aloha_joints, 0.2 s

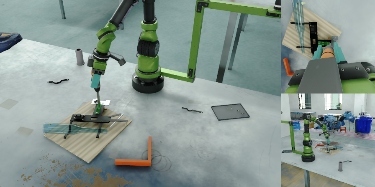R joints 0 -5 -13 130 -34 52 44, 297 -124 165, 15 -26 -95, -85 -52 1, 35. Camera 1054 430 787, -73 -33 -60, -41 91 0
[0.008, -0.083, -0.227, 2.261, -0.586, 0.903, 0.774, 0.37]

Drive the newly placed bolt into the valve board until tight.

[0.008, -0.080, -0.228, 2.265, -0.584, 0.896, 0.778, 0.00]
